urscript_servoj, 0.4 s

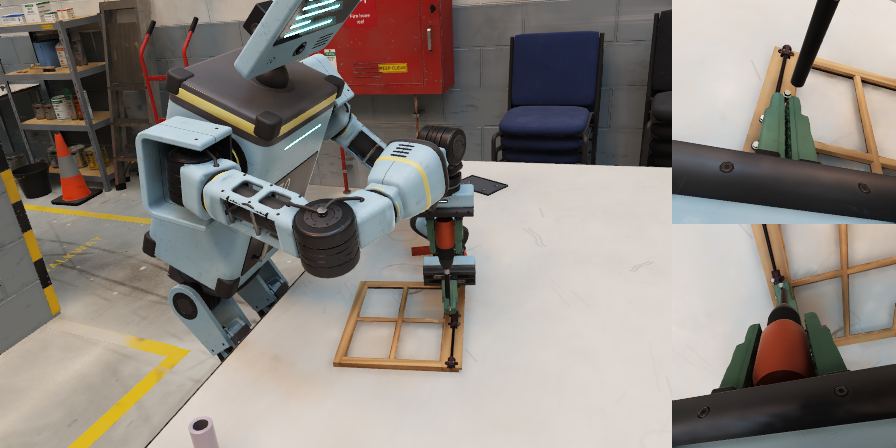R joints 105 23 -76 100 -98 102 153, 481 -67 194, 0 1 -100, -98 -21 0, 38. L joints 60 26 -64 95 -97 26 -44, 483 -59 47, 24 -91 -34, -97 -26 0, 2. Torso joints 419. Base. Camera 775 -1096 755, -41 81 -42, 91 41 -11
servoj([1.8351, 0.3929, -1.3212, 1.7396, -1.7046, 1.7718, 2.6712]) # right
rq_move(167) # right
servoj([1.0508, 0.4625, -1.1163, 1.6546, -1.6844, 0.4498, -0.7739]) # left
rq_move(250) # left
set_torso([0.419])
set_base([0.000, 0.000, 0.0000])

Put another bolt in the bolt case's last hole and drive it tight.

servoj([1.8311, 0.3986, -1.3231, 1.7382, -1.7091, 1.7675, 2.6636]) # right
rq_move(255) # right
servoj([1.0503, 0.4627, -1.1161, 1.6546, -1.6827, 0.4495, -0.7758]) # left
rq_move(248) # left
